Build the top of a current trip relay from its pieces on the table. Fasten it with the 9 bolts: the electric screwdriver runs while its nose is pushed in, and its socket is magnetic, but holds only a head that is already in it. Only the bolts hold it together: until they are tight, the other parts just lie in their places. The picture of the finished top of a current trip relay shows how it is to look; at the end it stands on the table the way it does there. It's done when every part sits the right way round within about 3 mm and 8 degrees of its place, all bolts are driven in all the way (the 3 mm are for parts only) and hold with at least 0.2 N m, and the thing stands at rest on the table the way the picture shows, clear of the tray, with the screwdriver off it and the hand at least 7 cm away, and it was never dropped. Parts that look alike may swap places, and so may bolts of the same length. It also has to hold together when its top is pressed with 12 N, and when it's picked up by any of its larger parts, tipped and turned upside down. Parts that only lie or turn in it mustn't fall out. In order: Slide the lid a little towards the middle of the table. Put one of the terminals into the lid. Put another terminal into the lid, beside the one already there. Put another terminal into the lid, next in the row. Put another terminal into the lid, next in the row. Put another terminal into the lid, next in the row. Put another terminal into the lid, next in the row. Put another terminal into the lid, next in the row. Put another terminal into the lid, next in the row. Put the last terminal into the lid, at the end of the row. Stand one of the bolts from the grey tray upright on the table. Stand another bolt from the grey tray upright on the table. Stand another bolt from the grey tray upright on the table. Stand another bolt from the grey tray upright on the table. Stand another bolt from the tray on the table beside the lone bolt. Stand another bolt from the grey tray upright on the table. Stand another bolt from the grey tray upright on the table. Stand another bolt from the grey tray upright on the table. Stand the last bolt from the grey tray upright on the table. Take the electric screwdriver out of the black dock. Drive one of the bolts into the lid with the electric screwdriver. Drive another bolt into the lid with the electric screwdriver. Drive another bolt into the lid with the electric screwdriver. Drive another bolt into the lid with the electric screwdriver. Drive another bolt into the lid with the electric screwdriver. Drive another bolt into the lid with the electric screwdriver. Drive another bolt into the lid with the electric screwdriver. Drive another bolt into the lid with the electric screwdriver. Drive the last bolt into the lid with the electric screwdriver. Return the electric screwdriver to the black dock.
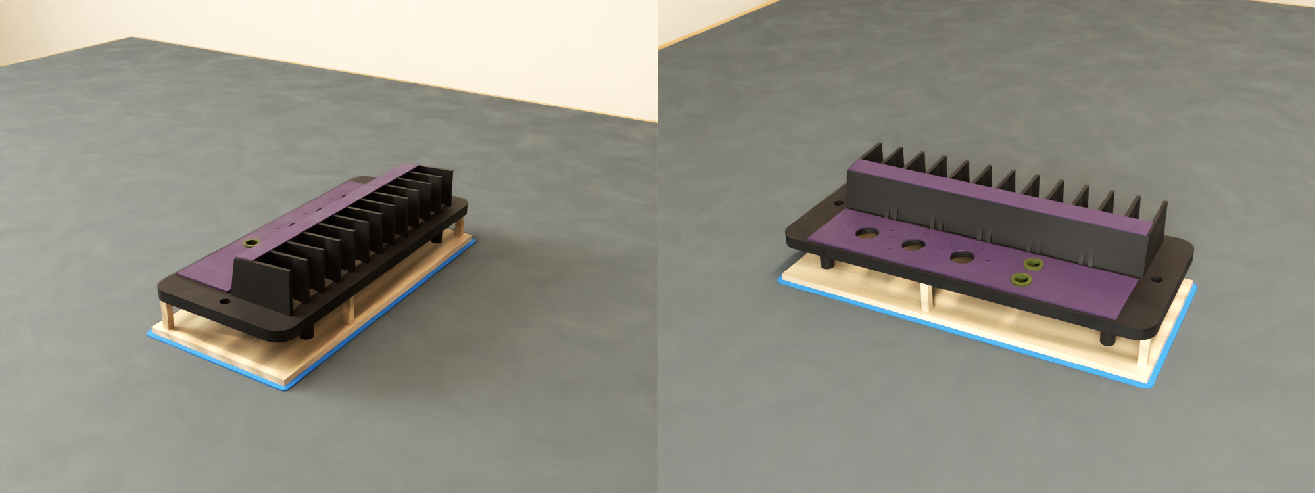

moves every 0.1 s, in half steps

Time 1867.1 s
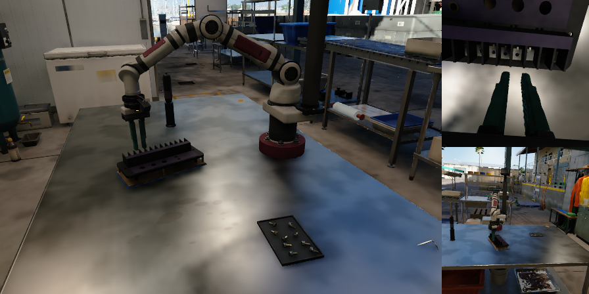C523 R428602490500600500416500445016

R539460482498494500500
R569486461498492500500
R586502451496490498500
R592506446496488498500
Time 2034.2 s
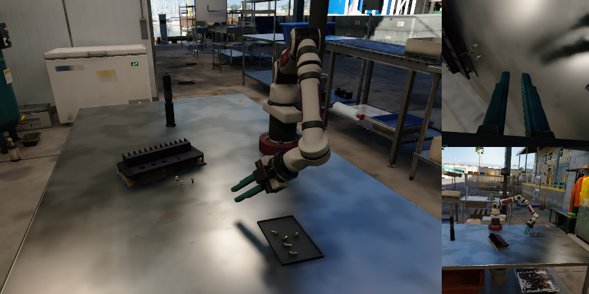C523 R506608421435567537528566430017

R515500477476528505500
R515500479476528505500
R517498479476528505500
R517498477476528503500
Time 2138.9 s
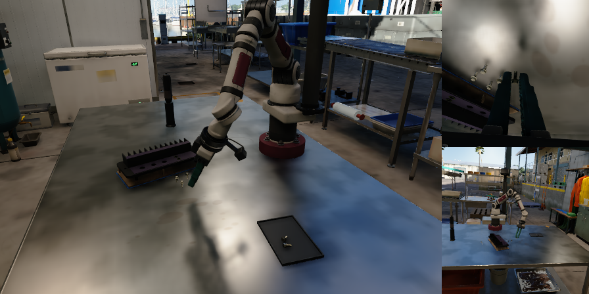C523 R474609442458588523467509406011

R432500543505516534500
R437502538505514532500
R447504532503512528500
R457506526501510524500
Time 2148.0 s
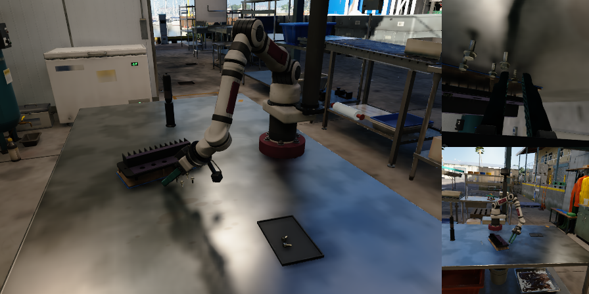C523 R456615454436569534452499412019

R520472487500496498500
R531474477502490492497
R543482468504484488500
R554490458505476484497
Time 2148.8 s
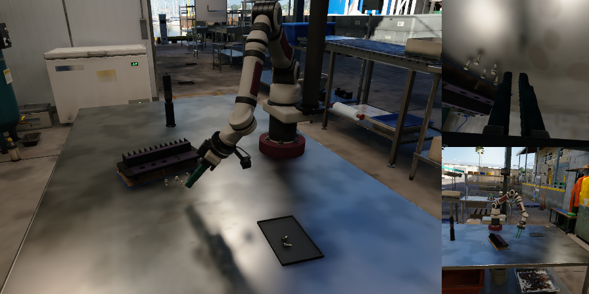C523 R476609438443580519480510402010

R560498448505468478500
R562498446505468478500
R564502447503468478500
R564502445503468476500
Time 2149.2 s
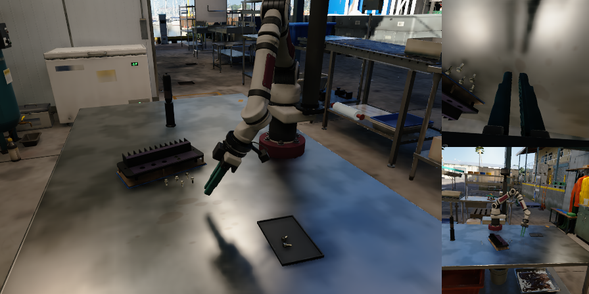C523 R489609427452587510505514401010

R564500445503468476500
R564498447503468478500
R564500447503466478500
R564502447503468478500
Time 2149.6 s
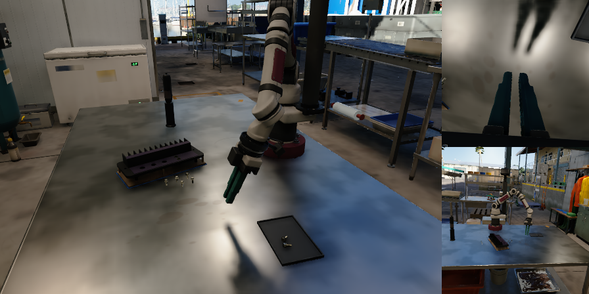C523 R503608416465594503531515406010

R566502447503468478500
R566500447503468476500
R566500445503468476500
R566500445503468476500
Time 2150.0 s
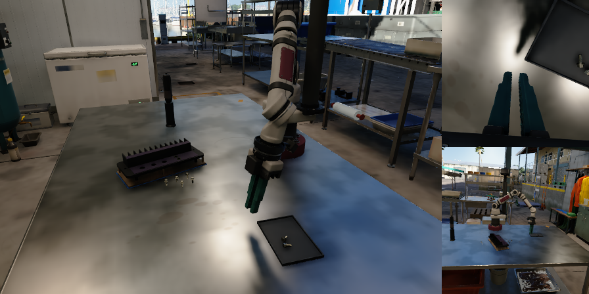C523 R517608405480598500554511416010

R564502449503468478500
R558502454503470480500
R548504458501474482500
R539508466501480486500
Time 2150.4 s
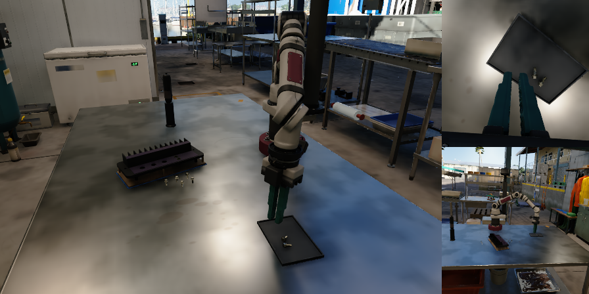C523 R528608396493600500570505428010

R531514475500486490500
R521518483500490492500
R512518490500494494500
R504516494
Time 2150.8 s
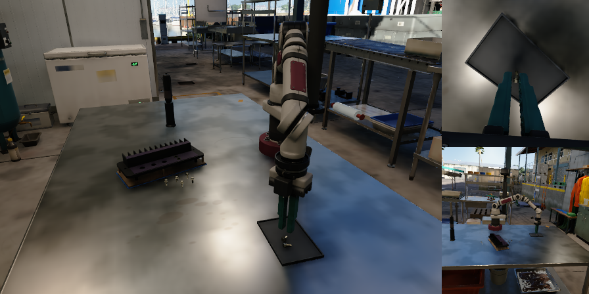C523 R534612391500600501577501436010

R502514498
R500512500
R500508500
hold
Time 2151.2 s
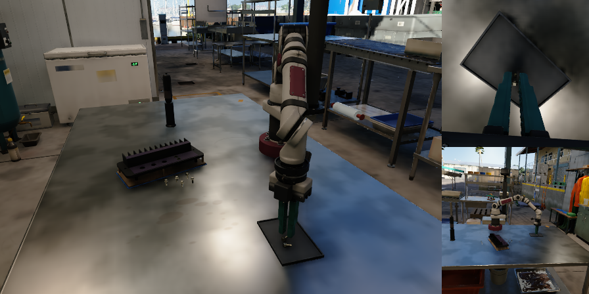C523 R534614391500600500577500436010

hold
R500500500
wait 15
R500502500
R500506500
R500508500
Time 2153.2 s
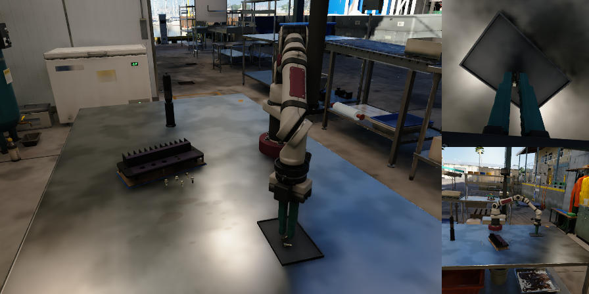C523 R534615391500600500577500436010

R500510502
R498510502
R500508500
R500504500
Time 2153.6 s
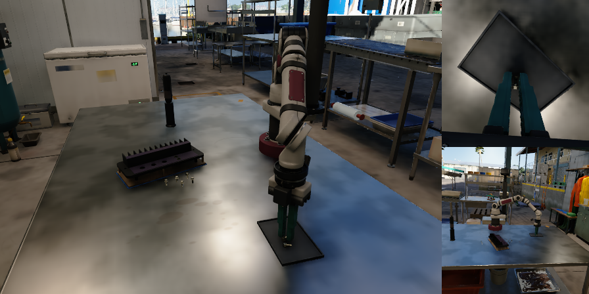C523 R533617391500600500577500436010

R500502500
hold
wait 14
R500500500500500500497
hold
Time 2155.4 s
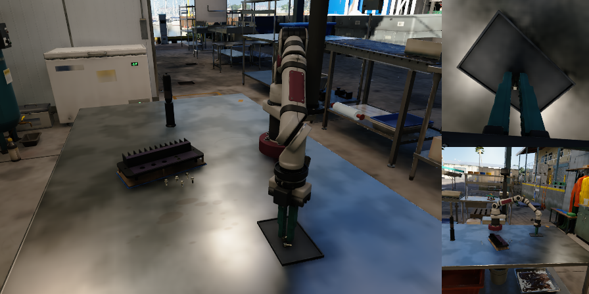C523 R534617391500600500577500436006

hold
R500500500500500500497
hold
hold
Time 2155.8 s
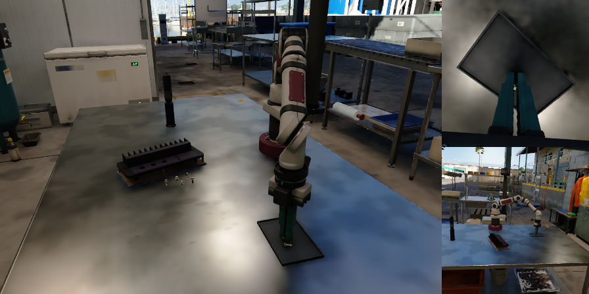C523 R534617391500600500577500436004

R500500500500500500506
hold
hold
hold
hold
hold
R500500500500500500506
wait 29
R500496500
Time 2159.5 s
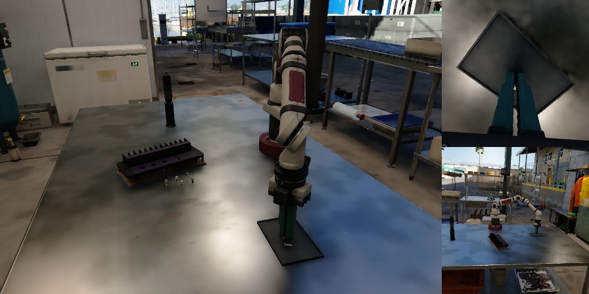C523 R534617391500600500577500436004

R500490500
R500482502500504500500
R502476504500508500500
R502480508500518500500
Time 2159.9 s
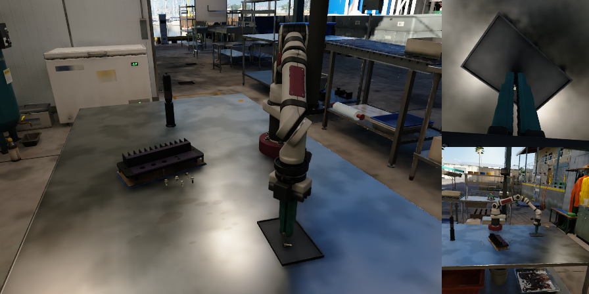C523 R534614391500600500575500434004

R503490514502528500500
R505498518502536500500
R505500518500536500500
R505502516500536500500
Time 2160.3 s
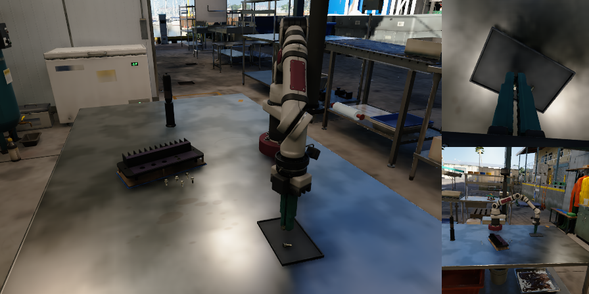C523 R534612394500600500557500418004

R505500516500536500500
R505502516500534500500
R505504514502530500500
R502508510502522500500
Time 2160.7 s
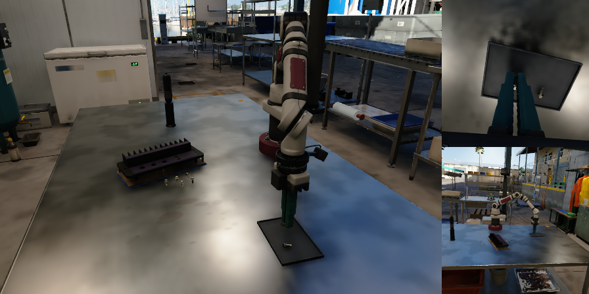C523 R535613398500600500534500406004

R500512508500512500500
R500514504500506500500
R500514502
R502510500
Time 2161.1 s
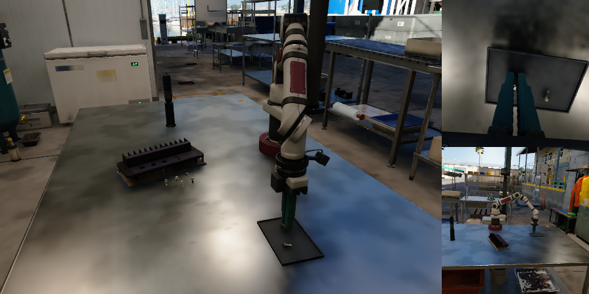C523 R535616399500600501529501404004

R500508500
R500506500
R500504500
hold
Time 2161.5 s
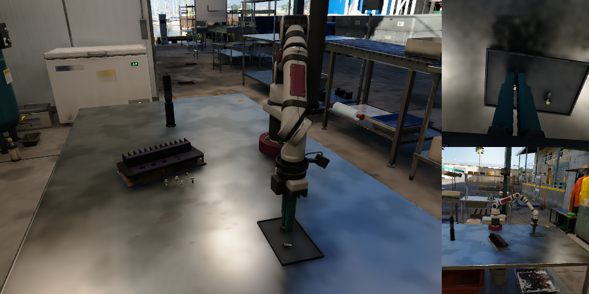C523 R535617399500600501529501404004

hold
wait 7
R500500500498500500515
R500500500498500500509
hold
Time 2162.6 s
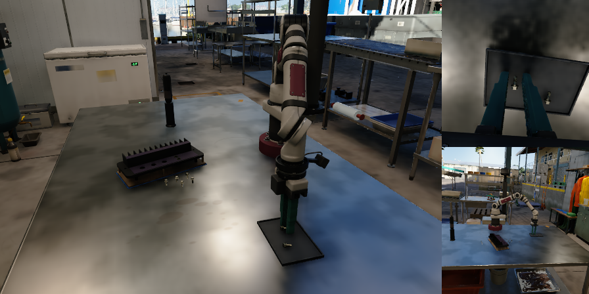C523 R535617399500600500529500404015

R500500500502500500497
hold
hold
hold
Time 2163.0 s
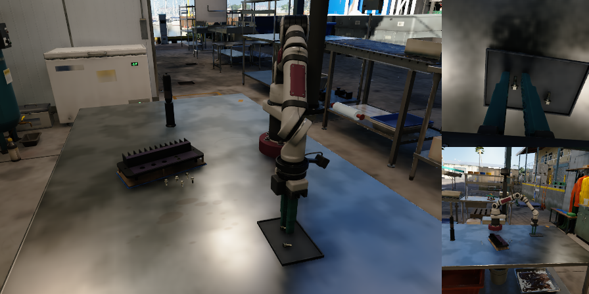C523 R535617399500600501529501404016

R500500500500500500497
hold
hold
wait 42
R500494498
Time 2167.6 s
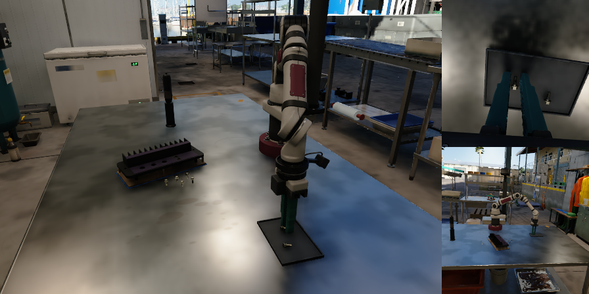C523 R535617399500600501529501404013

R500488498500500498504
R500478500500500494500
R498472502502500490500
R498478500507500480500
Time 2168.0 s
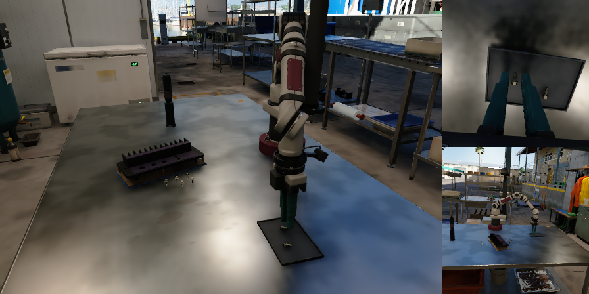C523 R535613399504600501529500404017

R496488498511500470500
R496494498511500466500
R496496498511500464500
R496496498511498464500
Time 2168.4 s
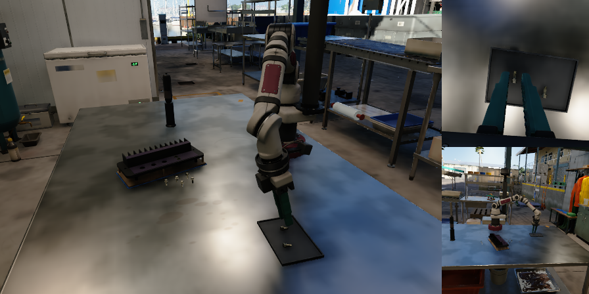C523 R534611398528596509529501404017

R496496498511498468500
R496502500509500474500
R496508500505502480500
R498512498
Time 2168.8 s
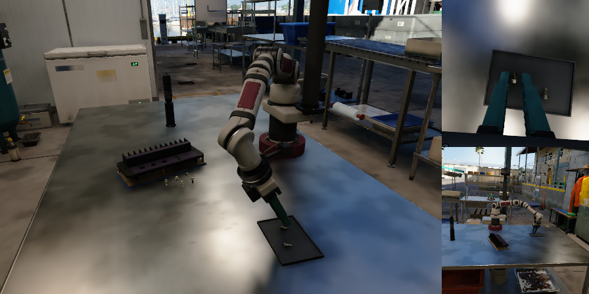C523 R533611398545588515530501404017

R500514498
R500512500500500500500
R500508500
hold
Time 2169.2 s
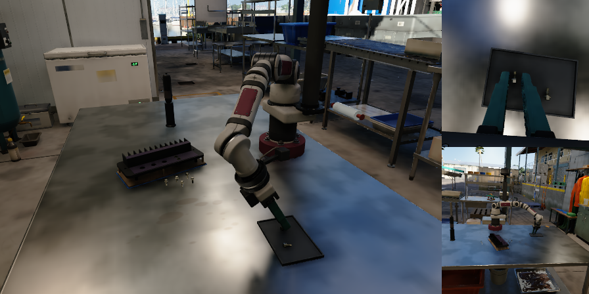C523 R533613398548587515529500404017

hold
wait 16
R500502500
R500506500
R500508500
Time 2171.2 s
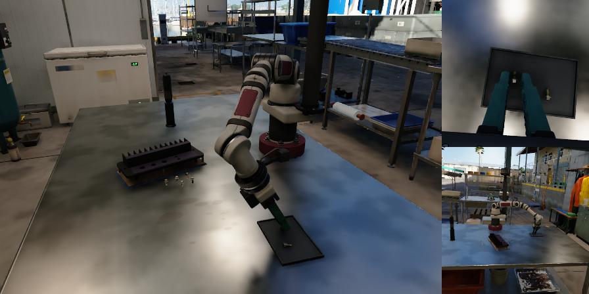C523 R533614398548587515529500404017

R500508502
R500508502
R500508502
R500506500
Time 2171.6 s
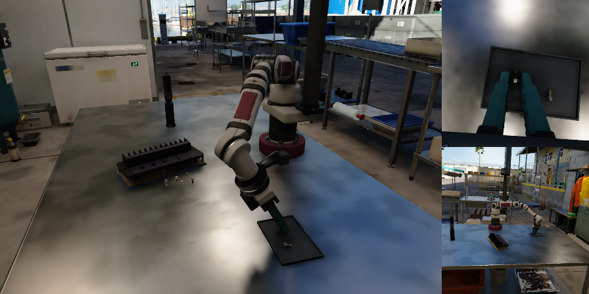C523 R533616398548587515529500404017

hold
hold
R500500500
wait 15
R500500500500500500497
hold
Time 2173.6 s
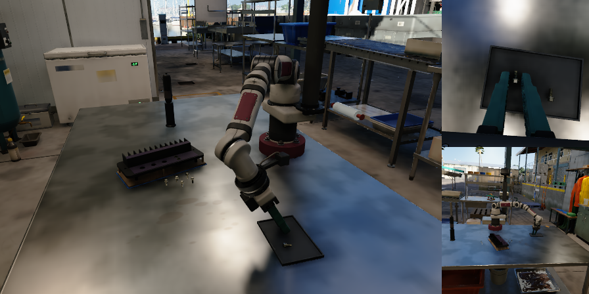C523 R533616398548587515529500404017

hold
R500500500500500500497
hold
R500500500500500500497
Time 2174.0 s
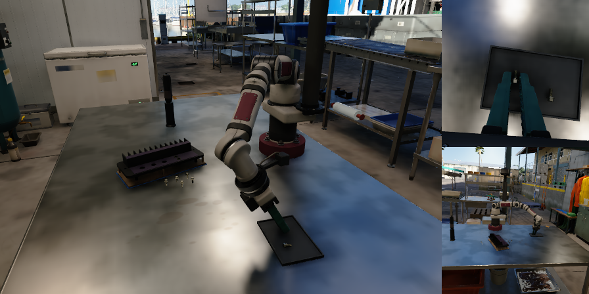C523 R533616398548587515529500404012

hold
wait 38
R500494500
R500484500
R496474504500500502500
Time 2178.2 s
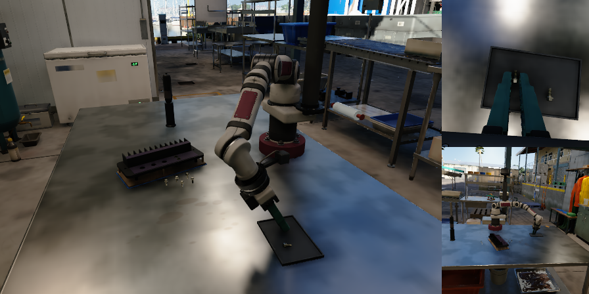C523 R533615398547587515529500404011

R490470512502502506500
R479474527503508514500
R468484541503512522500
R458492552503514528500
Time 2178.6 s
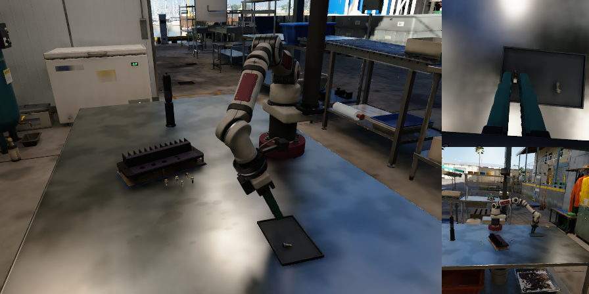C523 R529610403540591513524504403011

R454498558505514532500
R452500562505516534500
R450500562505516534500
R450500562505516534500
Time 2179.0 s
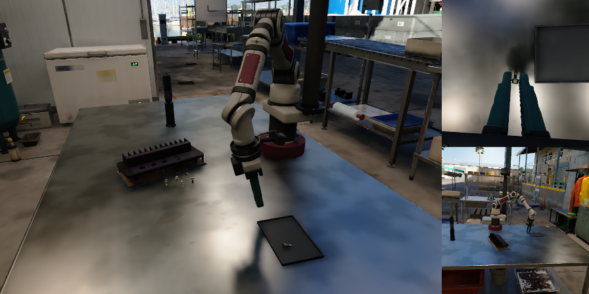C523 R519609416519598512510510401011

R452502562505516536500
R454500562505516536500
R452498562505516536500
R452500562505516534500
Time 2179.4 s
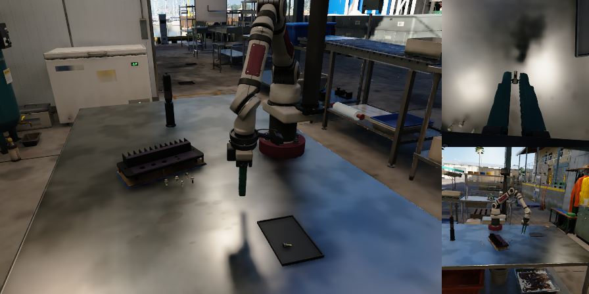C523 R510609428498599513497513401011

R450502562505516534500
R450500560505516536500
R450500560505518536500
R450500562505518536500
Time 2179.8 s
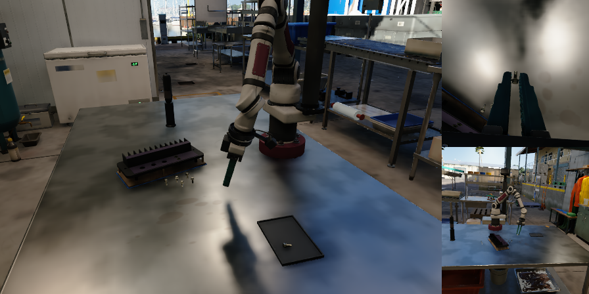C523 R499610443473595518480513403011

R450500562505518536500
R448500562505518536500
R448500560505516536500
R452500558503516534500
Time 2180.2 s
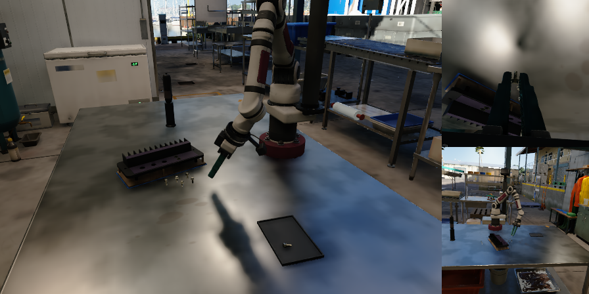C523 R488610456454585525465509407011

R456500554503516532500
R462502546503512528500
R467504537503510524500
R475510529503508518500
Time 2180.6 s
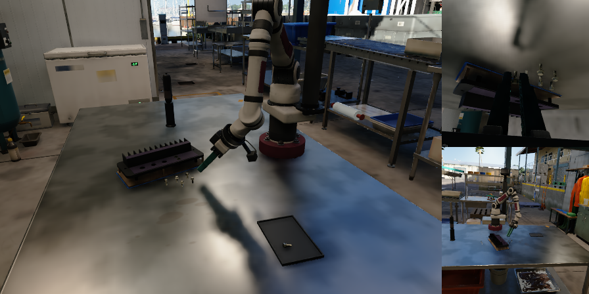C523 R481610466441574532455502411011

R483512521503506514500
R490514512502504508500
R494514508500502504500
R496514504500502504500
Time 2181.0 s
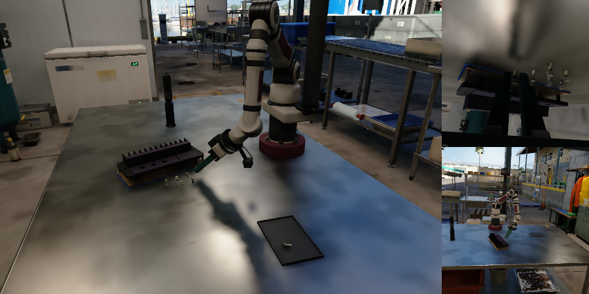C523 R478613469437570534452500412011

R498512500
R500508498
R500506500
hold
